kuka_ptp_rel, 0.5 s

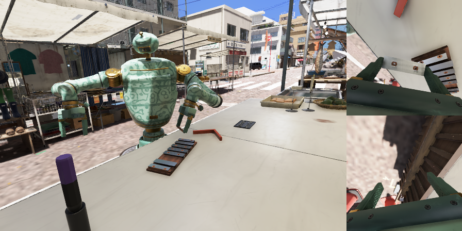R joints 69 74 -56 109 106 -100 83, 503 -409 104, 21 0 -98, 34 94 7, 105. L joints 54 35 -43 112 105 -114 11, 484 121 64, 5 -39 -92, 99 12 0, 96. Torso joints 224. Base. Camera 1381 -97 374, -95 18 -25, 20 98 -5

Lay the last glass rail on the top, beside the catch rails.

R: PTP_REL {A1 0.10, A2 -0.06, A3 -0.02, A4 0.14, A5 0.02, A6 -0.18, A7 0.25}
L: PTP_REL {A1 -0.10, A2 0.11, A3 0.12, A4 0.04, A5 0.03, A6 0.06, A7 -0.14}
L: GRIP(85.5)
SET_base({forward 7.3, left -19.9, turn_left -7.91})
